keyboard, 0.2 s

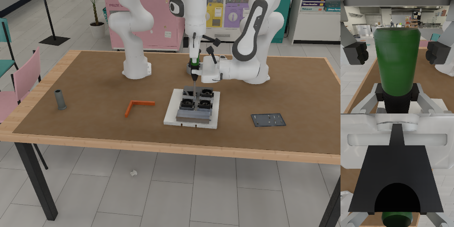R 93 608 1275, 1 100 0, -14 0 -99, 62. L 93 672 1275, -99 1 14, 14 0 99, 37. Camera 939, -2 59 81, 100 3 0

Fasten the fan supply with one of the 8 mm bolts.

R> x40 L> x36
